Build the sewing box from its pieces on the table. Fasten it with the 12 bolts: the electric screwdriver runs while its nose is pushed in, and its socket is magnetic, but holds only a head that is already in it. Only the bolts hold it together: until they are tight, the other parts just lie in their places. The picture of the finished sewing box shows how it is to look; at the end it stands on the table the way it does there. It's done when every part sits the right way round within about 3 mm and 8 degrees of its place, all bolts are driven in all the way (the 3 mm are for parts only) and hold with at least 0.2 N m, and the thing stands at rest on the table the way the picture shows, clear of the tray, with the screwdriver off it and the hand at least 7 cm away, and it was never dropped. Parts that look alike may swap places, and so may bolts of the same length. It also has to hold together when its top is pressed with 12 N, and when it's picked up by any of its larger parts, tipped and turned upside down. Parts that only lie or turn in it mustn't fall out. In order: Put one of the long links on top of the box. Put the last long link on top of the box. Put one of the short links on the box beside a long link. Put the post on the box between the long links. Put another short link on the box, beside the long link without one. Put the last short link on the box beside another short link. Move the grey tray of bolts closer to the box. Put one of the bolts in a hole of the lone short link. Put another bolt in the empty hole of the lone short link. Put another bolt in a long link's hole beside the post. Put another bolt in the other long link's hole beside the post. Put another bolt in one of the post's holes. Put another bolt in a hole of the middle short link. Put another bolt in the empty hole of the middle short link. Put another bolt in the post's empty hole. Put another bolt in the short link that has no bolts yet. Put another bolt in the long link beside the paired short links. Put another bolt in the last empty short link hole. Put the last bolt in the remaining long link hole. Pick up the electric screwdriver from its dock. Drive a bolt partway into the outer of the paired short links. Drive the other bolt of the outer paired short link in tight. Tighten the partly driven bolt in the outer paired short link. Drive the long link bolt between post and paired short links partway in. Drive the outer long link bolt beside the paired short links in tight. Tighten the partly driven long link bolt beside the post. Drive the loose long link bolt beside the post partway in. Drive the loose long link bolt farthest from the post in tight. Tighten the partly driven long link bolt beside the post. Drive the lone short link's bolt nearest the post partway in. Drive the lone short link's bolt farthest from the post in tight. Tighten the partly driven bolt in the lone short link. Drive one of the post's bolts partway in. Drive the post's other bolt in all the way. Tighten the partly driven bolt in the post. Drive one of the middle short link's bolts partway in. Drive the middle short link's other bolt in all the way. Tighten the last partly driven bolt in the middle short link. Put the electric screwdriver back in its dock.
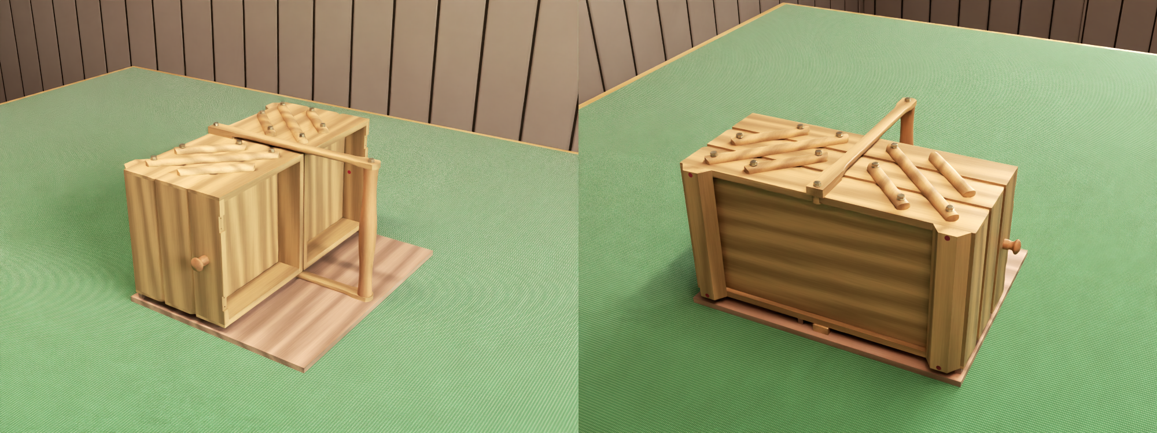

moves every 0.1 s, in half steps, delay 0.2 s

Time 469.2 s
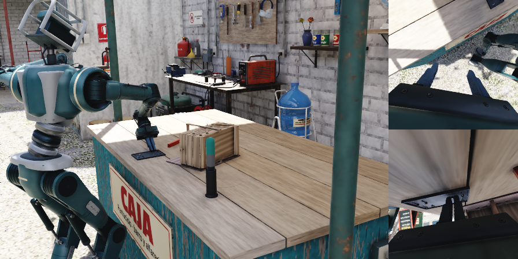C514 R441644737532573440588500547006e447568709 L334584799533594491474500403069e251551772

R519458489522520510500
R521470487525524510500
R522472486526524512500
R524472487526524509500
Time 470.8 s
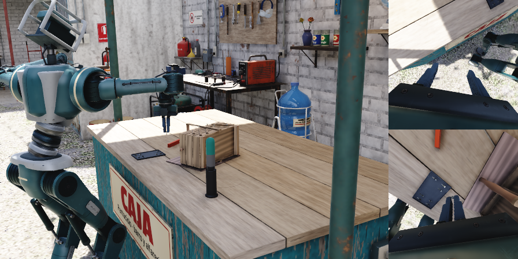C514 R461619729501600502599500483006e476552654 L334584798533594491474500403069e251551772

R530468492527524492500
R530470489527524492500
R532470488526524490500
R533468490526524488500
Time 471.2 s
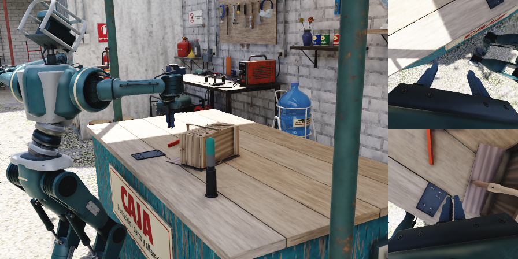C514 R467613727508597521594500466006e476552640 L334584799533594491474500403069e251551772

R535468488525524486500
R535468485525522486500
R534466484525524486500
R532470485524524485500
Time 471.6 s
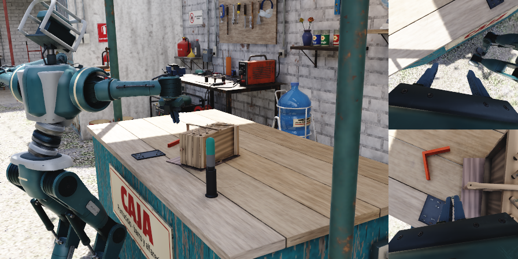C514 R474606725522590536587499450006e473553629 L334584799533594491474500403069e251551772

R532484488521522484500
R529500491517518486500
R516516494509510492500
R506520498505504496500
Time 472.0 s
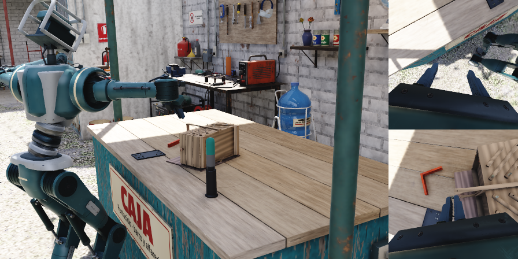C514 R481602722538580546577500436006e471554622 L334584799533594491474500403069e251551772

hold
R500504500
hold
hold
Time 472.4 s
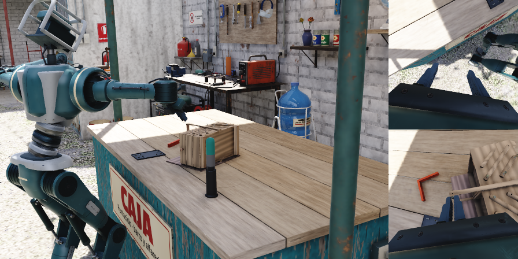C514 R482605722542578547575500434006e471555621 L334584799533594491474500403069e251551772

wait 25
R503502503
R505504506
R505506509
R506506510
R506504510
